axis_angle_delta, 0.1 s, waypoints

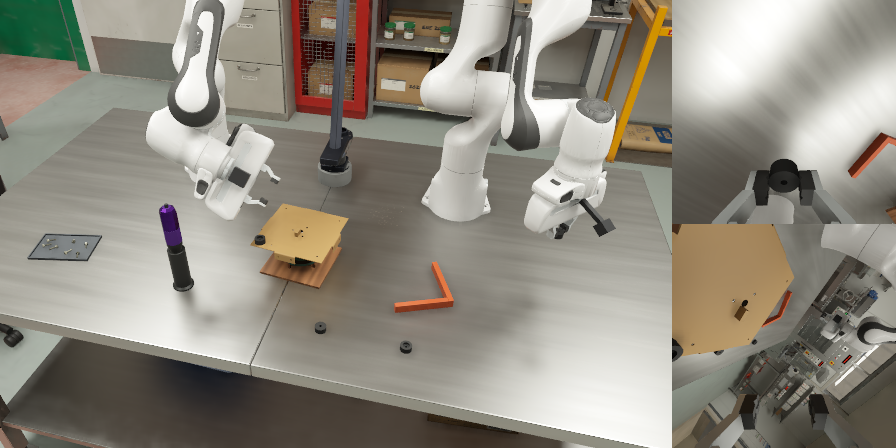R 410 -51 976, 0 90 -43, -54 36 76, 42. L 333 575 927, 0 1 -100, 70 -71 -1, 24. Camera 1357 329 1653, -77 -18 -61, -24 97 1

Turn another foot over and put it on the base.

right position: -0.2 0.2 0.7; rotation: 0.92 -0.37 0.14 6.9
left position: 1.5 -1.6 0.8; rotation: -0.52 0.07 -0.85 1.0; gripper: 0.0
